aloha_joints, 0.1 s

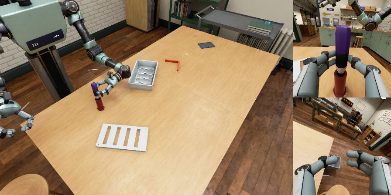R joints 30 29 106 16 -67 74, 701 -400 364, 92 -14 -36, 6 -87 49, 20, tips 0 -19 129, 12 18 131, -12 18 131. L joints 25 1 67 85 -95 1, 532 18 152, -8 -99 -11, -100 8 0, 24, tips 0 20 146, 12 -21 146, -12 -21 146. Torso joints 689. Base. Camera 1255 -349 877, -45 52 -72, 76 65 -1
[0.434, 0.025, 1.163, 1.484, -1.663, 0.015, 0.19, 0.000, 0.020, 0.146, 0.012, -0.021, 0.146, -0.012, -0.021, 0.146, 0.523, 0.512, 1.844, 0.280, -1.162, 1.285, 0.15, 0.000, -0.019, 0.129, 0.012, 0.018, 0.131, -0.012, 0.018, 0.131, 0.689, 0.000, 0.000, 0.000]

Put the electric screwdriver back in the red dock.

[0.434, 0.025, 1.157, 1.482, -1.662, 0.009, 0.08, 0.000, -0.004, 0.135, 0.012, -0.003, 0.140, -0.012, -0.002, 0.139, 0.523, 0.512, 1.845, 0.281, -1.162, 1.285, 0.15, 0.000, -0.018, 0.129, 0.012, 0.017, 0.131, -0.012, 0.017, 0.131, 0.689, 0.000, 0.000, 0.000]
